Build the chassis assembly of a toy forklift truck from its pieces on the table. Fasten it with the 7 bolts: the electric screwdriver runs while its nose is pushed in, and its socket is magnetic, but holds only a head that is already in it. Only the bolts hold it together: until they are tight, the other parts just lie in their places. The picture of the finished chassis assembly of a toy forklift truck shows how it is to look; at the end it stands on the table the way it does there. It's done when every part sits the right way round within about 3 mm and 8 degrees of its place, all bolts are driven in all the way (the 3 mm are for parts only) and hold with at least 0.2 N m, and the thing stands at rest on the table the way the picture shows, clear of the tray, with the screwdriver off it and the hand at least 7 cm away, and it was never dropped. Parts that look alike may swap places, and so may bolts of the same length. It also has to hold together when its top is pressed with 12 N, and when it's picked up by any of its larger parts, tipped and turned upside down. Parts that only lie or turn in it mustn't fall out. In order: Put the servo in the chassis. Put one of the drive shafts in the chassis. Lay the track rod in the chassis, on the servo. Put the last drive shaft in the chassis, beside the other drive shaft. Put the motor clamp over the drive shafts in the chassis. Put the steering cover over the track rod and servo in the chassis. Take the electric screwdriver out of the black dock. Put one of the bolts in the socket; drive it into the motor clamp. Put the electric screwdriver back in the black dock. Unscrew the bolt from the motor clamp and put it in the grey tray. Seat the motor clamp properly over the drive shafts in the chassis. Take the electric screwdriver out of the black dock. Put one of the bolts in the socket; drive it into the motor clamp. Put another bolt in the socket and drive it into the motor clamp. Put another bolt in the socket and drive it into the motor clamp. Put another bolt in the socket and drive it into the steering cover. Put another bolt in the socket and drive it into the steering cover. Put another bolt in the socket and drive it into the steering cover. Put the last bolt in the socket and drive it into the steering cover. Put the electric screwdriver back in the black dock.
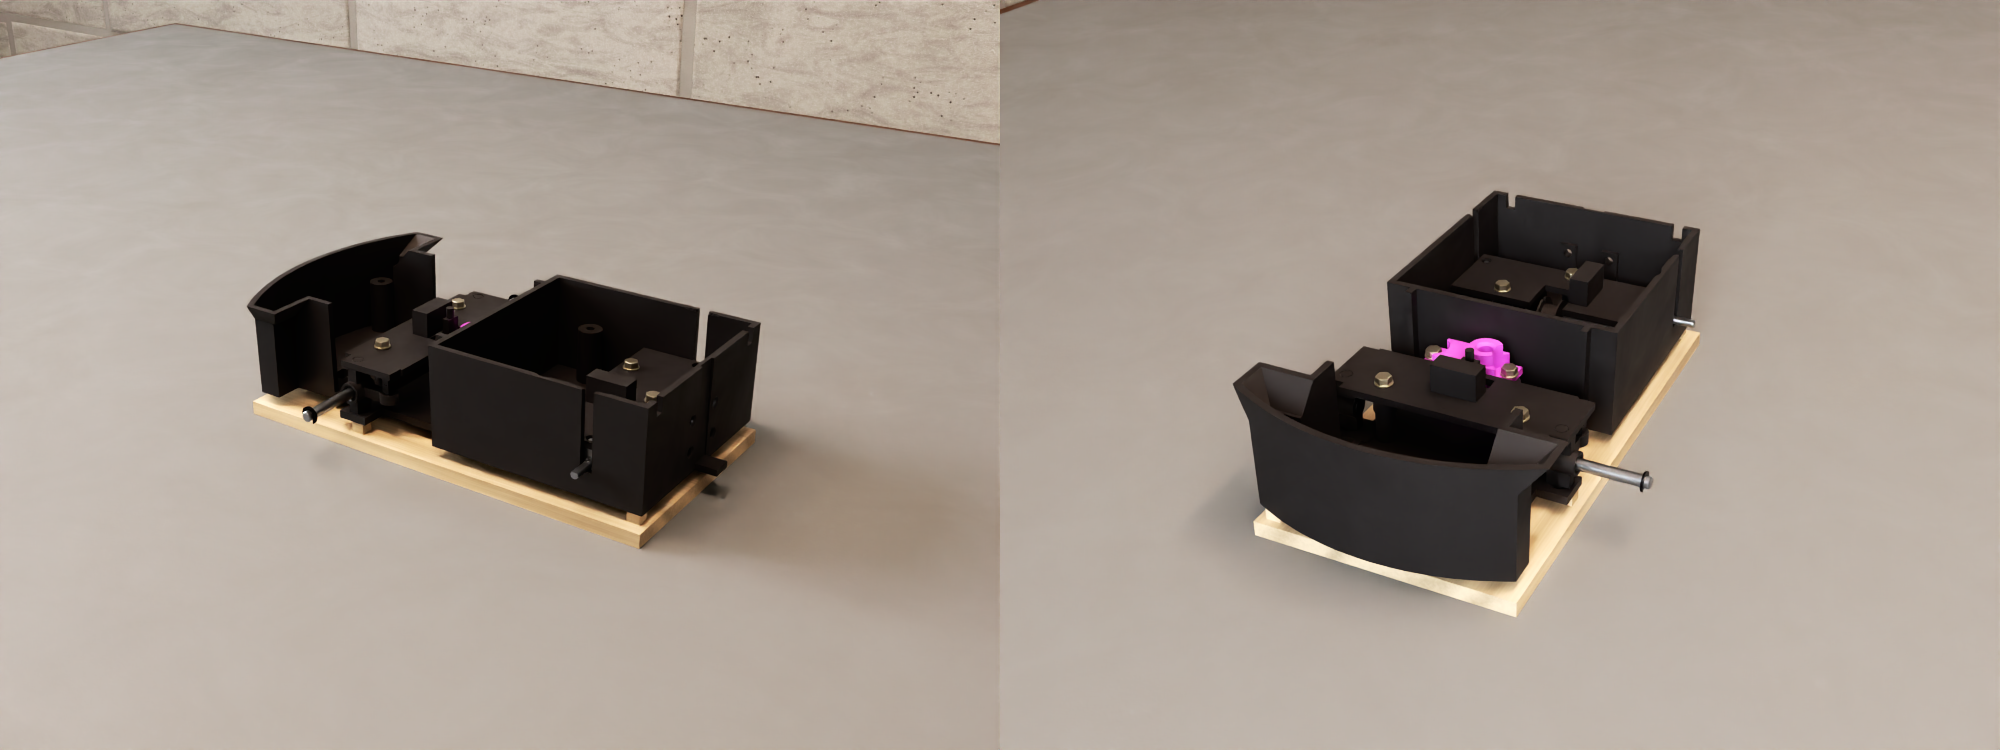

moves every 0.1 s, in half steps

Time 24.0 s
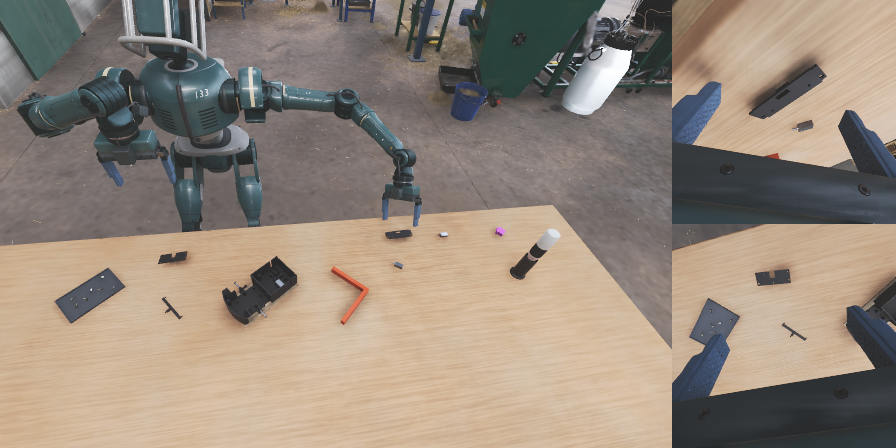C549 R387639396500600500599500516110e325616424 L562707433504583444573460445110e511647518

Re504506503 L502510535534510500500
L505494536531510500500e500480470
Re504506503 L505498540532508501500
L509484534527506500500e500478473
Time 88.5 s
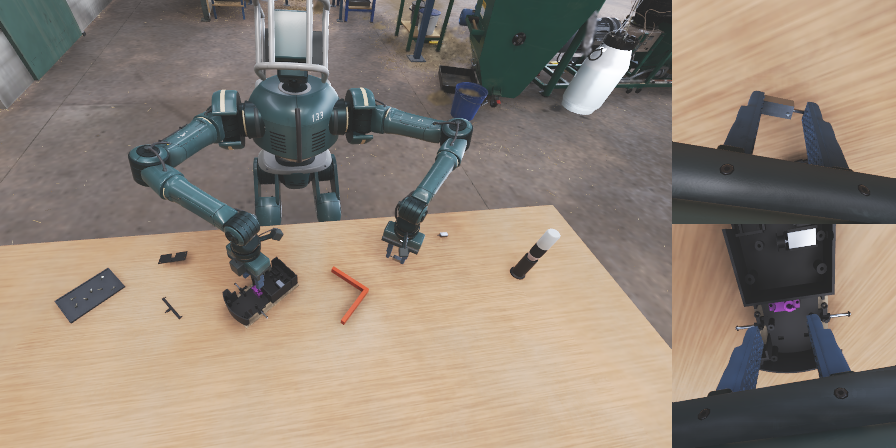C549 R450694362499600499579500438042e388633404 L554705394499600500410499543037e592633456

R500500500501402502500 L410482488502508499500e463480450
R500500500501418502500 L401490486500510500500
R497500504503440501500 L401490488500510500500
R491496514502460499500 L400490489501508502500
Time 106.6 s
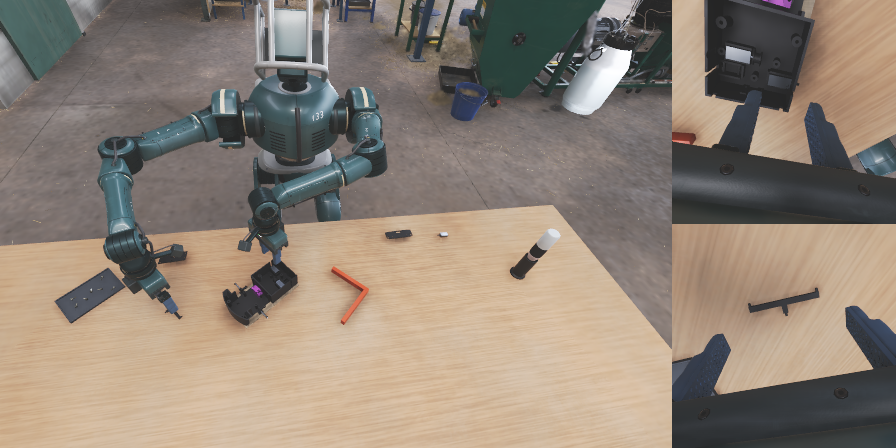C549 R391699350501600500576499434108e361639419 L459694383500600500427500568042e524629419

R500506500
R500518500501500502496e502498499
R500532500
R502548499
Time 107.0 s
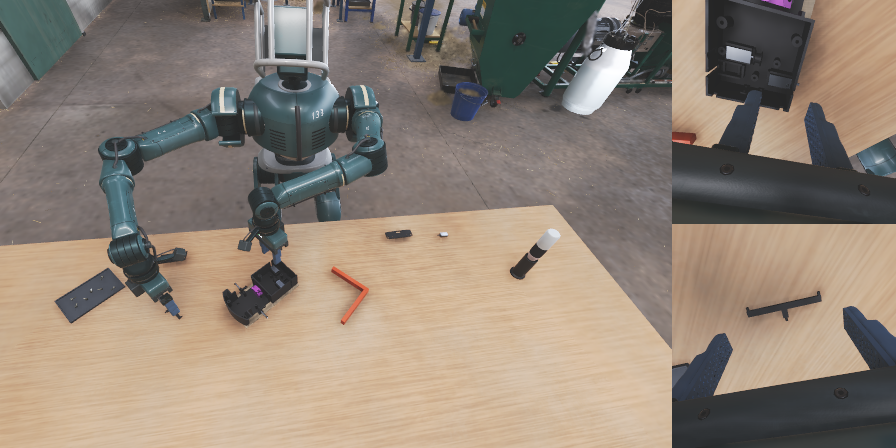C549 R391704351500600501576500434104e361639419 L459694383500600500427500568042e524629419

R500558500
R501558502500500500497
R501548502497500499507
R501534502
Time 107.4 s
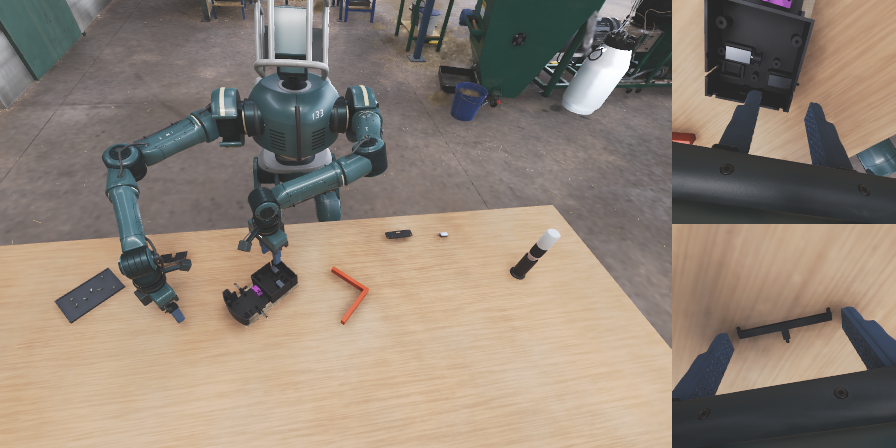C549 R391715351500600500575500434101e362644418 L459694383500600500427500568042e524629419

R500518500500500500500
R500508500
hold
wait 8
R500500500500500500496
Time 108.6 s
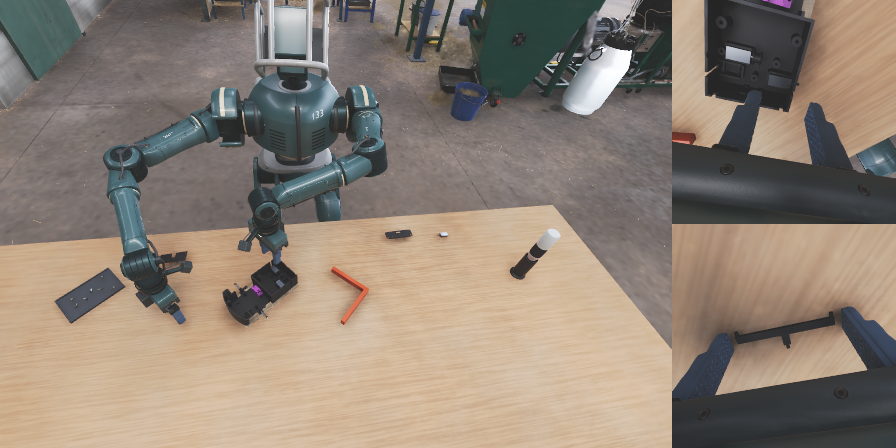C549 R391717351500600500576500434101e362645418 L459694383500600500427500568042e524629419

hold
R500500500500500500496
R500500500500500500496
R500500500500500500496
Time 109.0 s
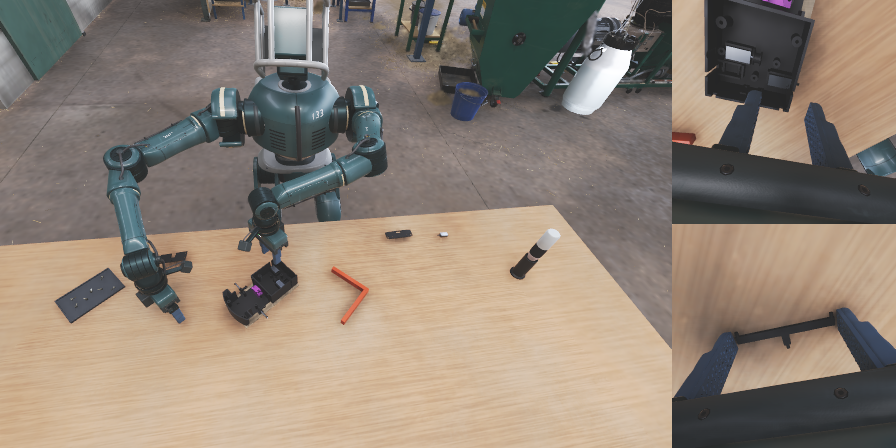C549 R391717351500600500576500434093e362645418 L459694383500600500427500568042e524629419

R500500500500500500496
R500500500500500500496
R500500500500500500496
hold
R500500500500500500496
R500500500500500500505
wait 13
L500500500500500500503
R500492500 L506492508496502502500
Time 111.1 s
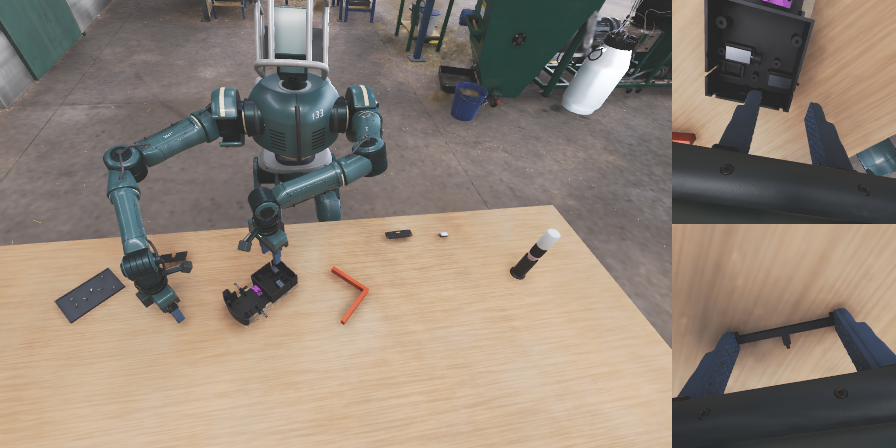C549 R391717351500600500576500434088e362645418 L459694383500600500427500568042e524629419

R500480500 L514482518491506500495
R500464500 L525468532482510500495
R500454500 L535454545476512501495
R500456500 L545444553471514501500
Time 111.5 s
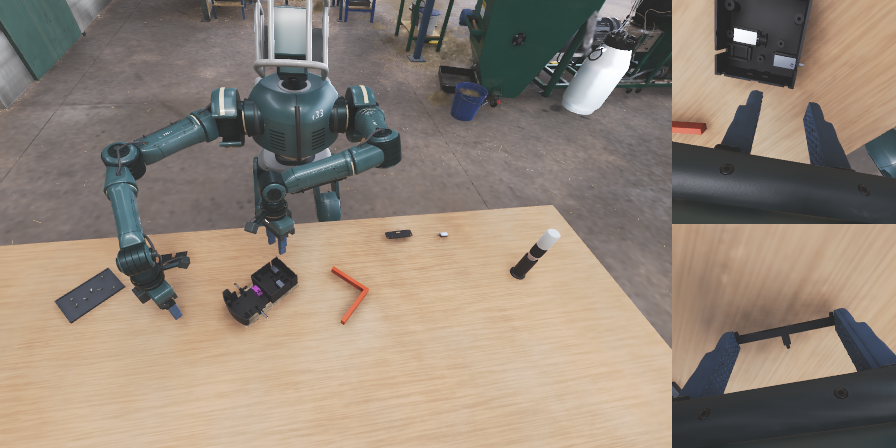C549 R391711351500600500576500435088e361643418 L463689388499599490431507572040e534621422

R500468500500502500500 L549440556469516500495
R500484500500518500500 L550438557468518499500
R500494500500542500500 L550436557470518498495
R500498500500566500500 L548438554471516497500
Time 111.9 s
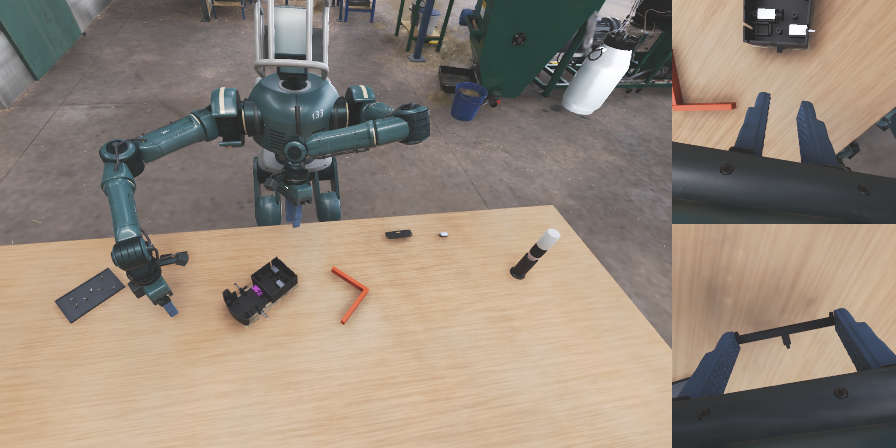C549 R391706351500600500565500424088e361641419 L475674401496593464441527576026e550608431

R500500500500584500500 L542444550471514497496
R500502500500590500500 L531458538478510496500
R500502500500592500500 L522472525485506497500
R500502500500592500500e500492500 L511486512
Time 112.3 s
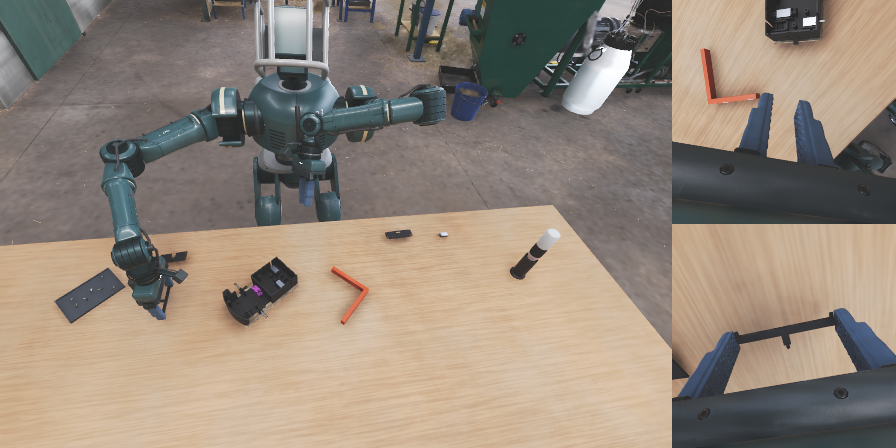C549 R391706351500600500505500400088e361641419 L482665410494586449448541575022e559601439

R500500500500594500500
R500500500500594500500
R500502500500592500500
R500500500498592501500
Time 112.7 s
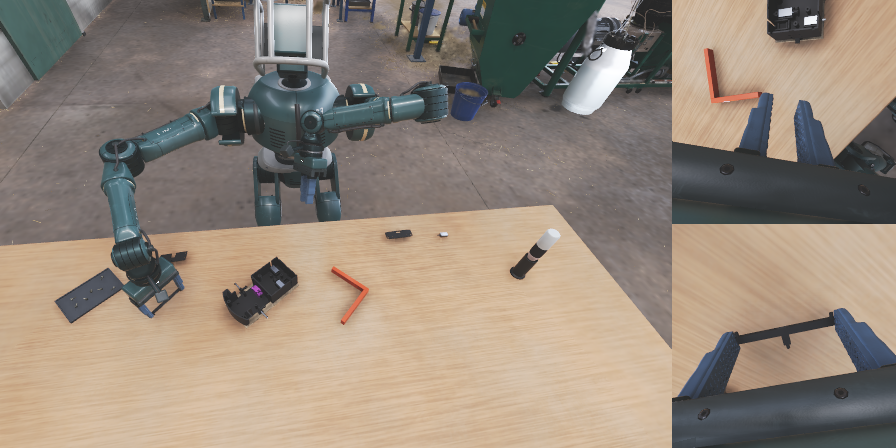C549 R392706351500600500447500415088e361641419 L483664410494585448448541575022e559600439

R498500501498592501500
R498500501500580500500
R500500500500566500500
R512496505503542496500
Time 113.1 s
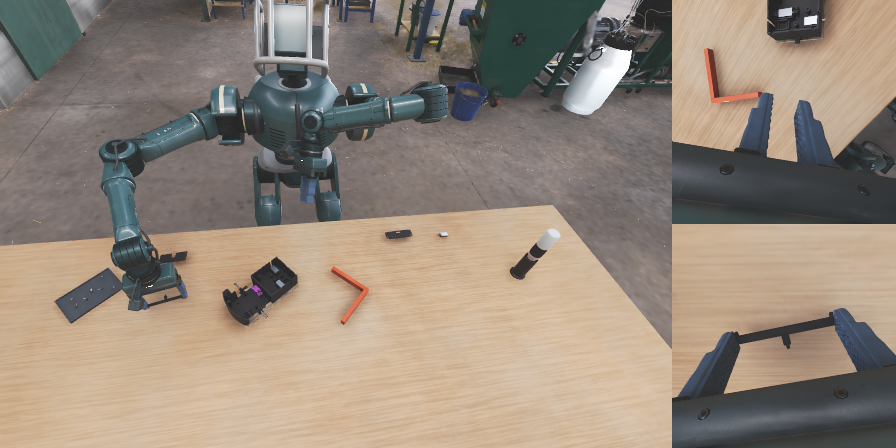C549 R391706351500600500405500468088e361641419 L483664410494585448448541575022e559600439

R525492514504522491500e500492500
R545488526508514485500 Le501502506
R561486536512516480500e497498504
R568482539516518478500 Le501506506
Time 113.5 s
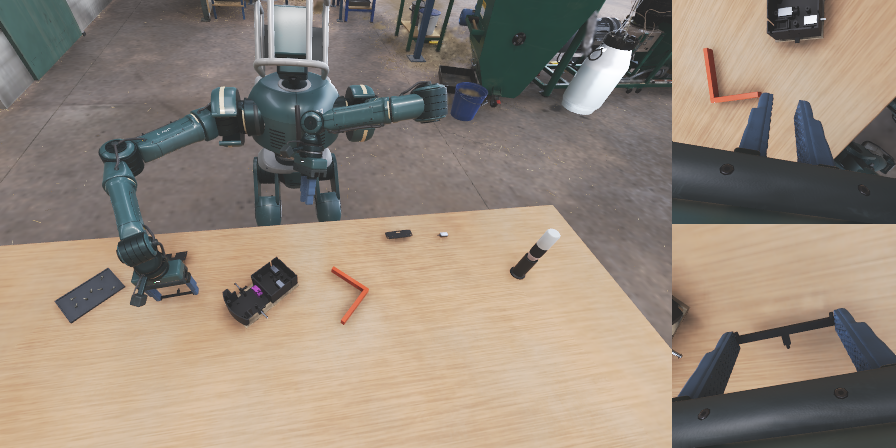C549 R400704356510599505402511483088e360641419 L483665410494586449448541575022e559600439

R571474537517520476500e498494501
R576480542518520475500 Le501504502
R577482544517520476500e498500501
R578484545519518476500 Le501506502
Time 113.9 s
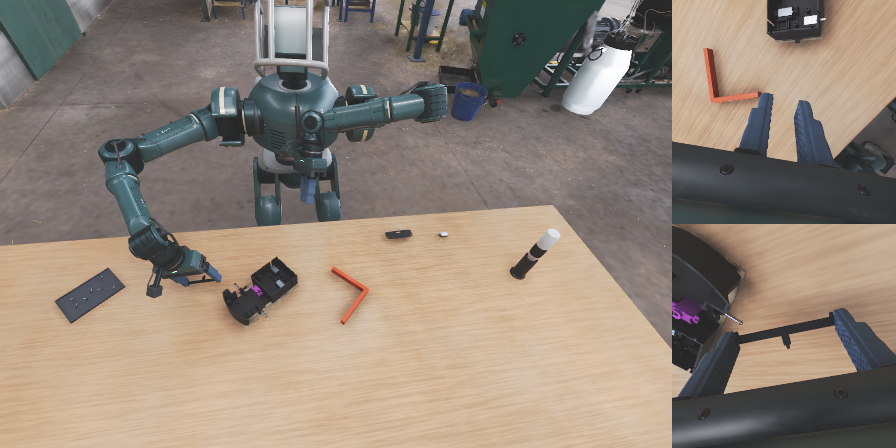C549 R417699365529595514404529501088e360641420 L483665410494586449448541575022e559600439

R576478542520518478500
R572480539520518478500
R570476540522518477500e500500500
R569478543523518479500
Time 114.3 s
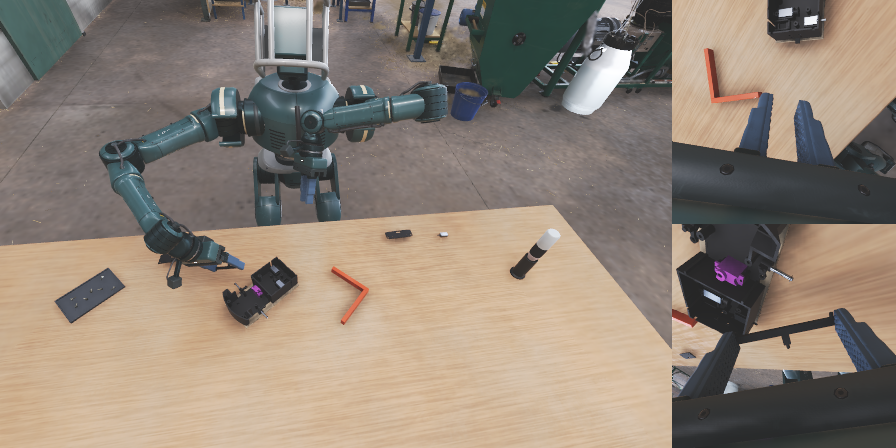C549 R431695372545587522411542517088e360642420 L483664410494585448448541575022e559600439

R571480542523518479500
R571480542523516479500
R569478543526514480500
R571476542527514482500
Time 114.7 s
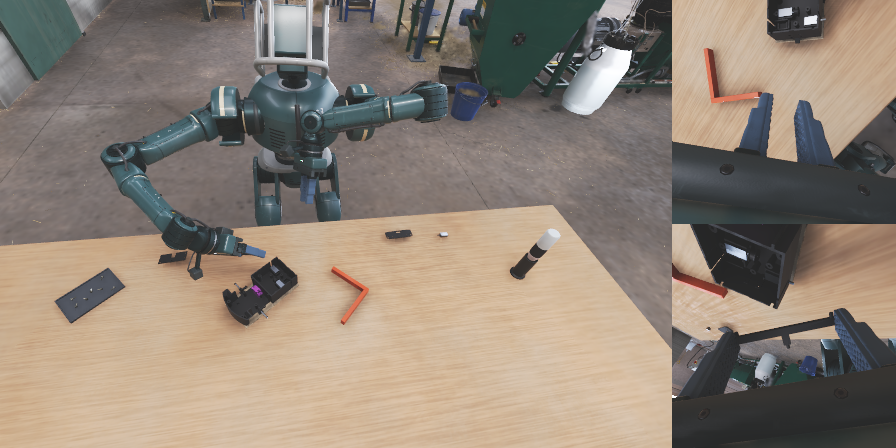C549 R448690383562572530422550538088e361644419 L483664410494585448448541575022e559599439

R572476539527514482500
R572476539526514480500
R571478542528512481500
R571478542528512481500e514512488
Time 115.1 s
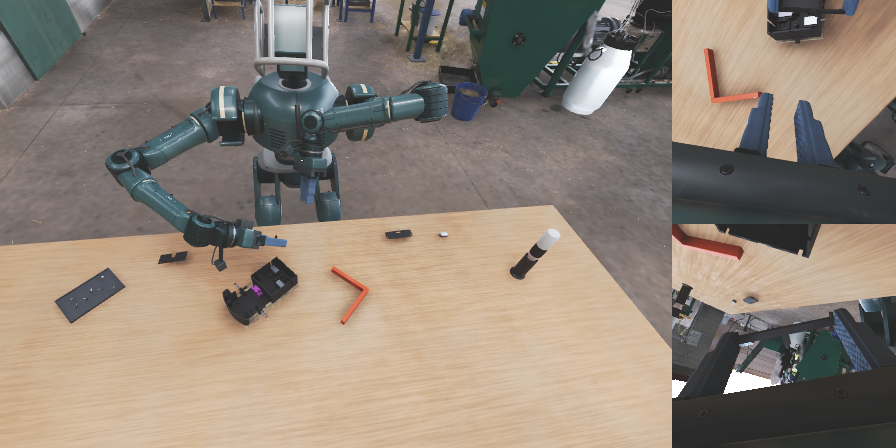C549 R464685392574556537434551556088e364648417 L483664410494585448448541575022e559599439

R569478541527512482500
R567476542528510484500
R563476539528508484500
R552484531522506486500
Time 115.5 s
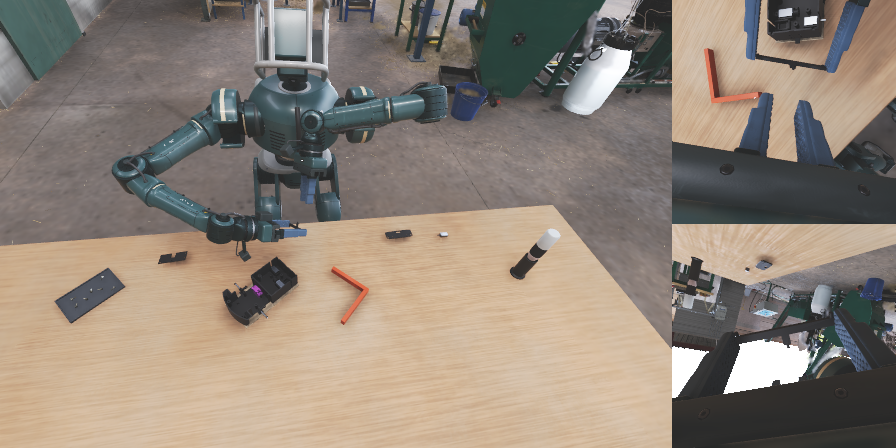C549 R479680400583538541445545570088e367651414 L483664410494585448448541575022e559601440

R536490522515504490500
R518494513508502494500 L500500500
hold
hold
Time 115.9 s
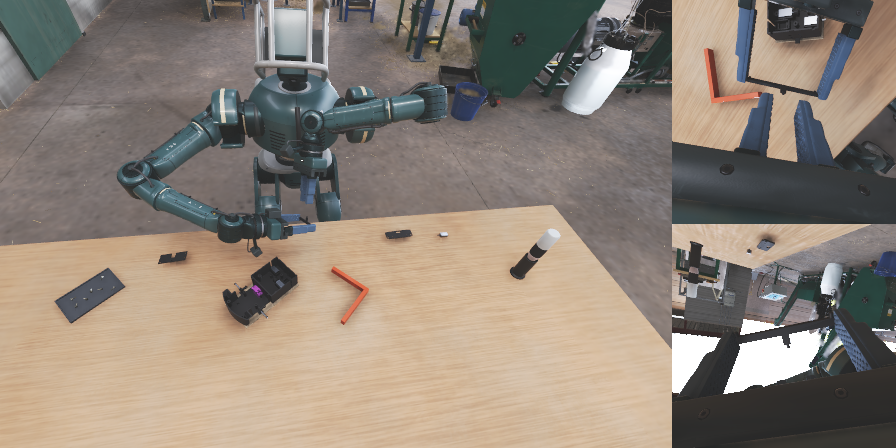C549 R484678403586531541449543575088e369654413 L483664410494585448448541575022e559601440

hold
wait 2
B500497500
B500490500
B500483500
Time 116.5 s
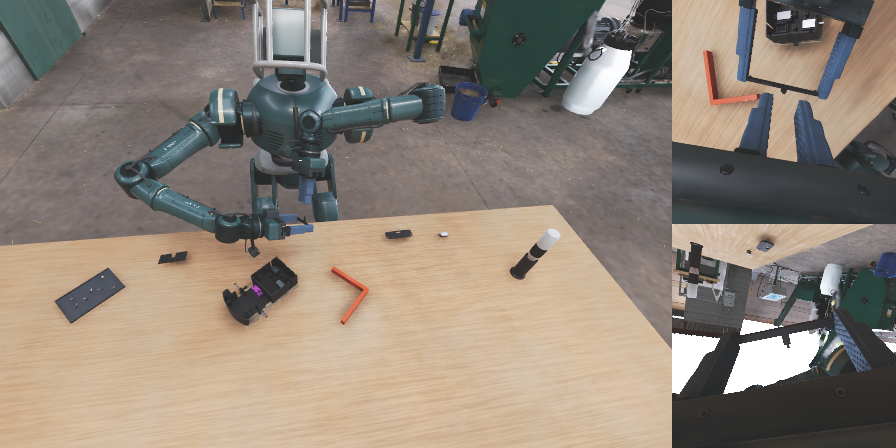C549 R481678403586531541449543575088e367654413 L480664410494585448448541575022e557601440

L497500499499500498500 B499477500
B499472500
B499468500
B499467500
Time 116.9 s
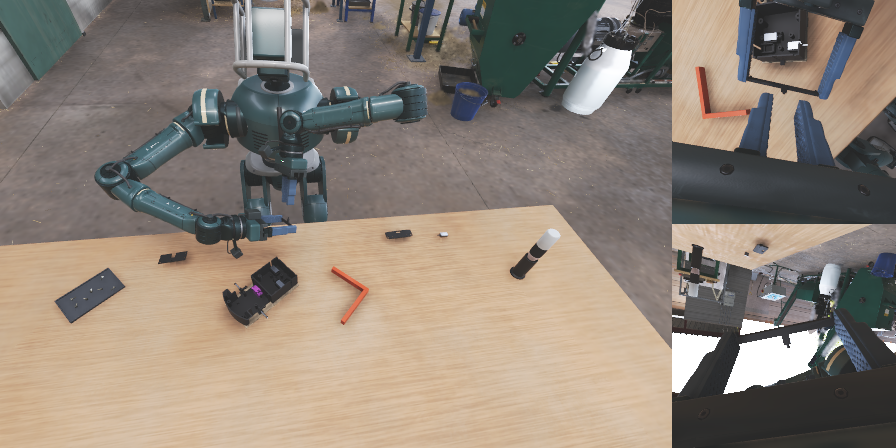C549 R468678401586531541449543575088e356654412 L468664408494585448448542574022e546600438

B499467500
B499470500
B499474500
B500479500
